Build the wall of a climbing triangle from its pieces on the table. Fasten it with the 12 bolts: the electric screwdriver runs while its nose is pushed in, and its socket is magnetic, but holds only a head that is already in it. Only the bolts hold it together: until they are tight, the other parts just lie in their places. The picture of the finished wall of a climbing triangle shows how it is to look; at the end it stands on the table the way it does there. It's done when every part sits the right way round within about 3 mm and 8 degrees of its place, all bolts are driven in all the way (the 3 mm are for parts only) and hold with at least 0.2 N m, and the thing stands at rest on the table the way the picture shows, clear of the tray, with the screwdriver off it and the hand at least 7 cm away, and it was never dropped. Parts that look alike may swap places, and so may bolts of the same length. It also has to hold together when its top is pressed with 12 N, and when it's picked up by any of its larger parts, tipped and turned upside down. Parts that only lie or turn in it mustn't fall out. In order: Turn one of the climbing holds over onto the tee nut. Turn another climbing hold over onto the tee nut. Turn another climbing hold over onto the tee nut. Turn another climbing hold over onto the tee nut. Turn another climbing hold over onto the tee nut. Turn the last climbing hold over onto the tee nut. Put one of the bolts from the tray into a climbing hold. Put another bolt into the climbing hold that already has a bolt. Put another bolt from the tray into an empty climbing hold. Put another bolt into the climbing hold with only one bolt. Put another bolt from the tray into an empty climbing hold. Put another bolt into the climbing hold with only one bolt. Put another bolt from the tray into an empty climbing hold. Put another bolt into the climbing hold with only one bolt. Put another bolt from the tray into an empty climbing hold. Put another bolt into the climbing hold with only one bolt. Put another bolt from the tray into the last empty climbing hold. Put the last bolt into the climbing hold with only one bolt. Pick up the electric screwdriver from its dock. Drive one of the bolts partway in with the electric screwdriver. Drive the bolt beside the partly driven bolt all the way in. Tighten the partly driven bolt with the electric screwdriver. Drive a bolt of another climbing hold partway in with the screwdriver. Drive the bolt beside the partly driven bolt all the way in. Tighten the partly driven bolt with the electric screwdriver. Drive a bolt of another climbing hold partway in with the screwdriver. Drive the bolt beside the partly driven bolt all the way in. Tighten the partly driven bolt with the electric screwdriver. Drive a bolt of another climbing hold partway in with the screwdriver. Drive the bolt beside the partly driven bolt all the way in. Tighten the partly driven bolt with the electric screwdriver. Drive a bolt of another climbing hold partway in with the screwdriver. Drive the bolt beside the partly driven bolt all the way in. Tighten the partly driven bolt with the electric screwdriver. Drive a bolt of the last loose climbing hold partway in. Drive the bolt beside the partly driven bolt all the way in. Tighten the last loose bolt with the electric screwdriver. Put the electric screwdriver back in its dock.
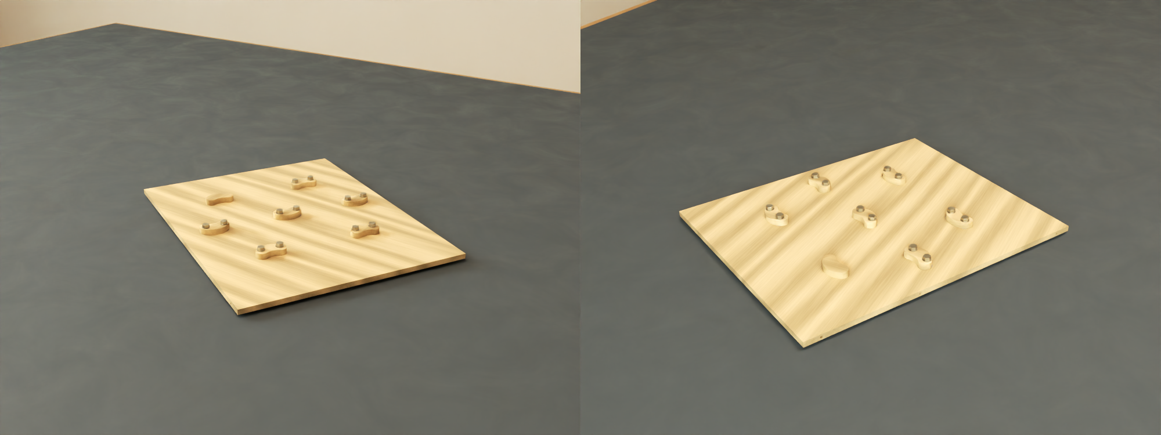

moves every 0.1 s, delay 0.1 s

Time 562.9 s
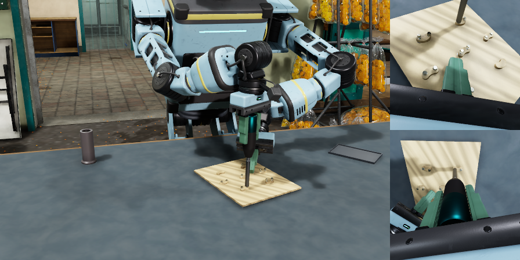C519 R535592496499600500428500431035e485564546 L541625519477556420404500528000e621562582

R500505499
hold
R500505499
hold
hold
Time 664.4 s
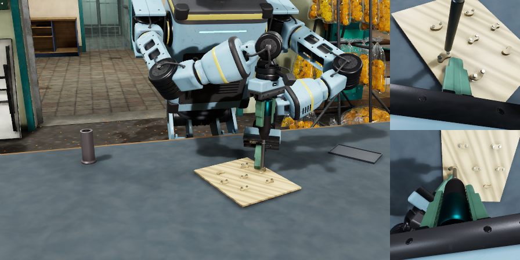C519 R549589521500600501428500431035e482561544 L547625526477558422404500528000e629564588

R500502500
R500502500
R500502500
R500502500
R500502499
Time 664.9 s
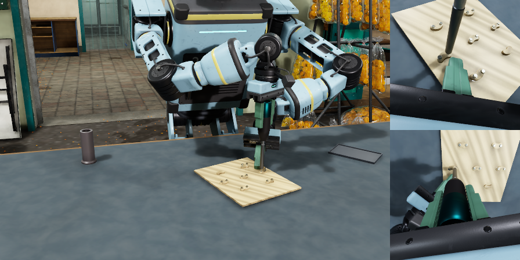C519 R549590521500600501428500431035e481562545 L547625526477558422404500528000e629564588

hold
hold
hold
hold
hold
Re505507504
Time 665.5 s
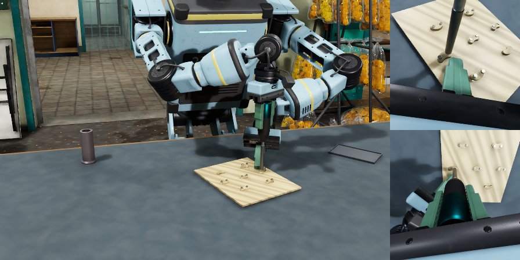C519 R549591521500600501428500431035e481562545 L547625526477558422404500528000e629564588

hold
hold
R500500500
hold
hold
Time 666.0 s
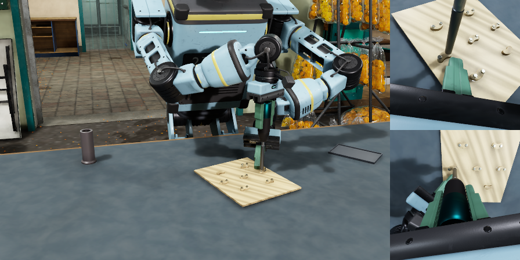C519 R549591521500600501428500431035e482564546 L547625526477558422404500528000e629564588

R500500500500500501500
R500500499
hold
hold
R499500499 L500506501
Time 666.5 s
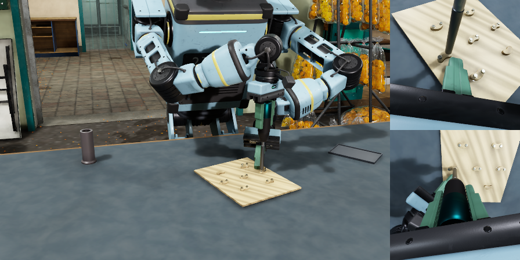C519 R549591521500600501428500431035e482564546 L547625526477558422404500528000e629564588

hold
hold
hold
R500500499
hold
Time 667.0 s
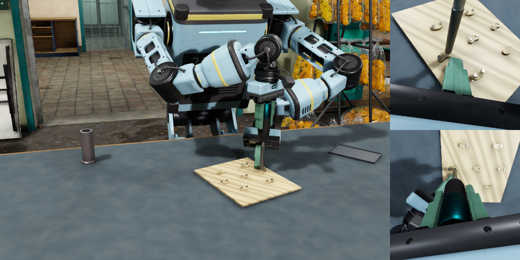C519 R549591521500600501428500431035e482564546 L547625526477558422404500528000e629565588

hold
hold
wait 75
R499500499
R499499498
hold
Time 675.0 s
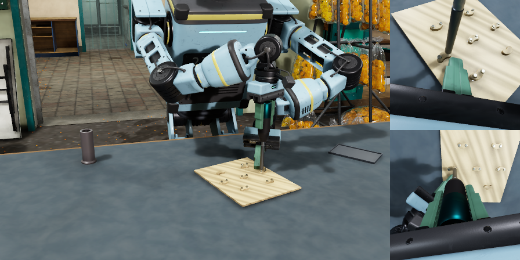C519 R549591521500600501428500431035e482564546 L547625526477558422404500528000e629565588

hold
R500500499
hold
hold
R500500499
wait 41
R500498499
